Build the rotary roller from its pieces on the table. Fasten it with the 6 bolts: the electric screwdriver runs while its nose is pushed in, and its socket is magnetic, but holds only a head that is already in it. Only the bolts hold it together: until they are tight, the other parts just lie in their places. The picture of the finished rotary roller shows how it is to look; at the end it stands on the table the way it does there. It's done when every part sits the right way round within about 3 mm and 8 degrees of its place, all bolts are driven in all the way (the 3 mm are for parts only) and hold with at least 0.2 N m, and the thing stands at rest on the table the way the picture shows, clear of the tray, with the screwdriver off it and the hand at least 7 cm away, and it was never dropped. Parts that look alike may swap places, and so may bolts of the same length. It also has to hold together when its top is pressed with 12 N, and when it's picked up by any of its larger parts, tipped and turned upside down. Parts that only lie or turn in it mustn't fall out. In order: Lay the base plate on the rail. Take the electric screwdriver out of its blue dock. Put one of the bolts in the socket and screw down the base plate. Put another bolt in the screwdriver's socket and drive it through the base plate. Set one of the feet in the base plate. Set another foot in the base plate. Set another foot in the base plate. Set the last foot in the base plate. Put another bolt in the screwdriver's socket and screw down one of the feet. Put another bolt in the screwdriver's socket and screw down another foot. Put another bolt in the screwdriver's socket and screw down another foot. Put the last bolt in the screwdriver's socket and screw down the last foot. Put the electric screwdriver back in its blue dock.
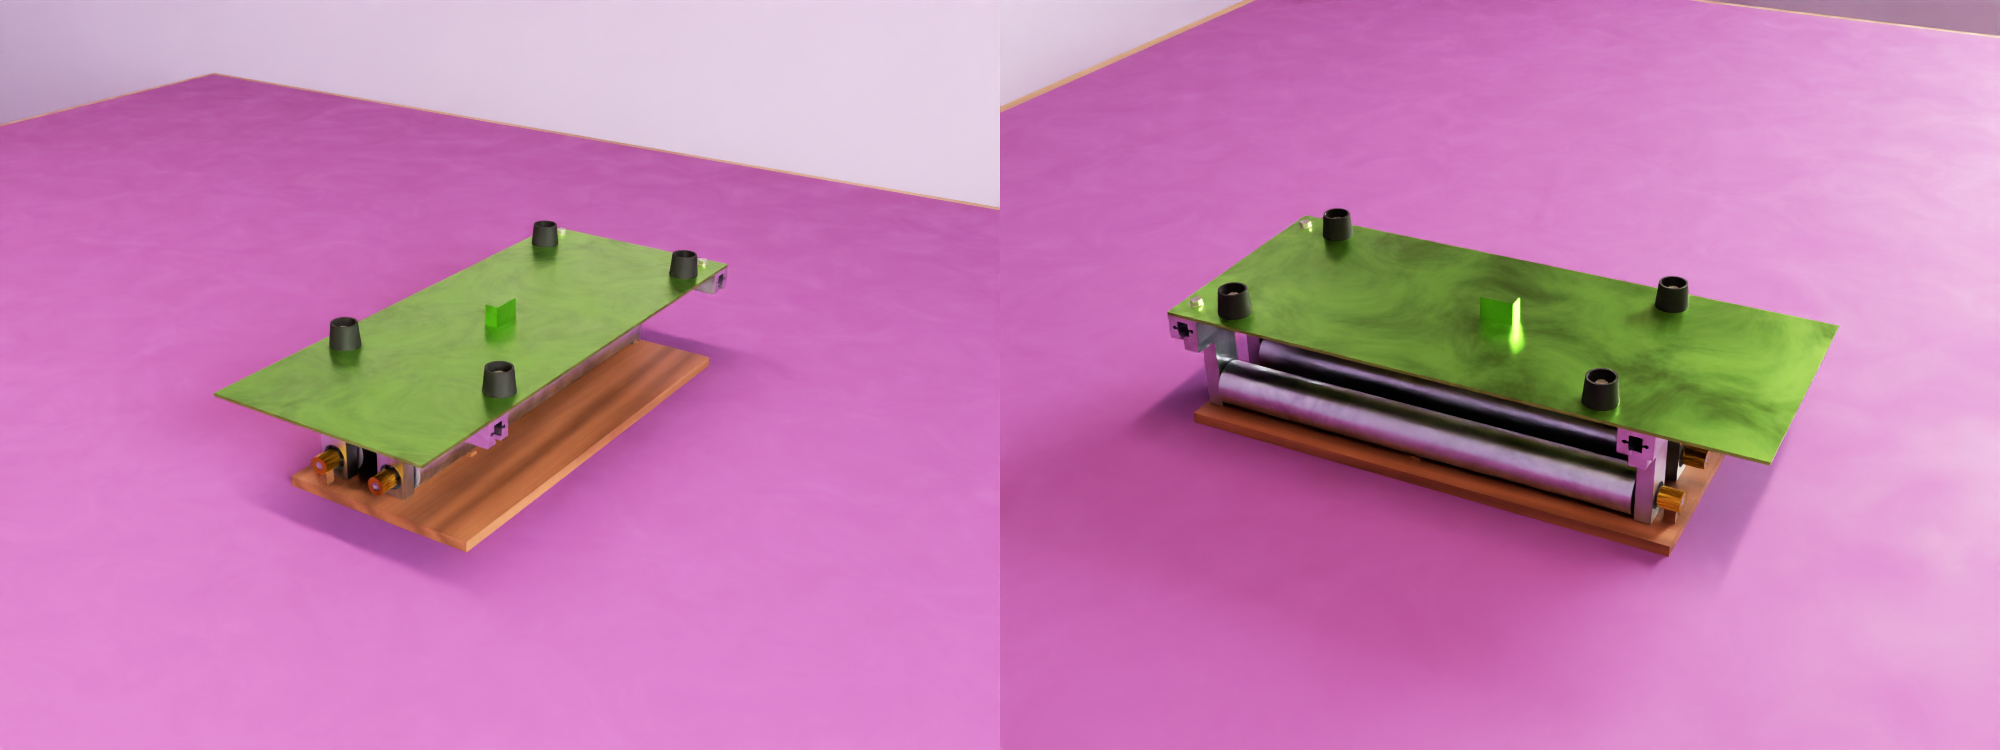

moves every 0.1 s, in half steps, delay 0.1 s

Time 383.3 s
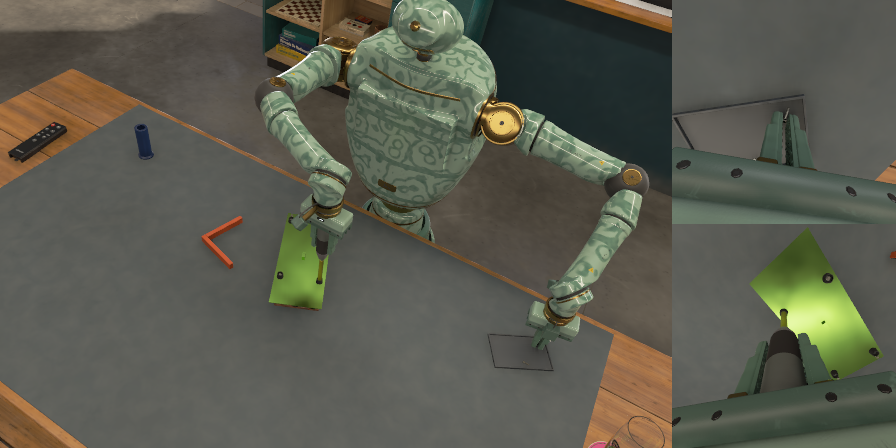C545 R520741469502600500416501554033e484683534 L658790443498600499591501458006e690695493

L488500488500498500500
R500510500 L491506491
L497508495
R500508502
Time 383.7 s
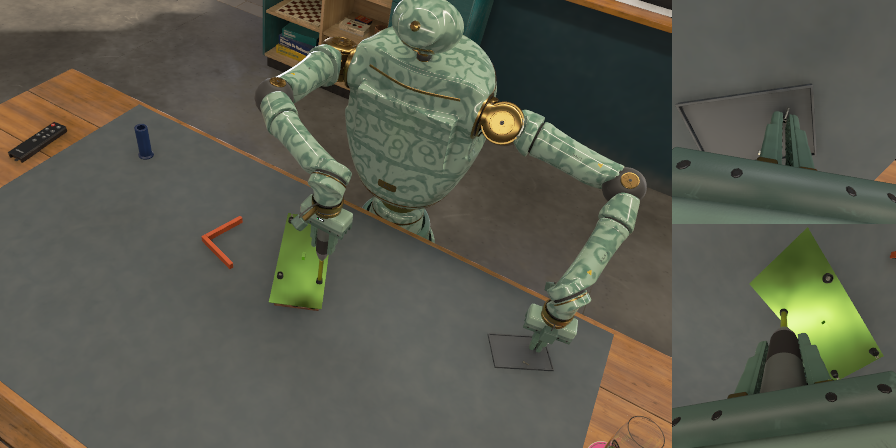C545 R520741469502600501416501554033e484683534 L656790441498600499591501459006e689696491

hold
hold
R500508500 L500500500
hold
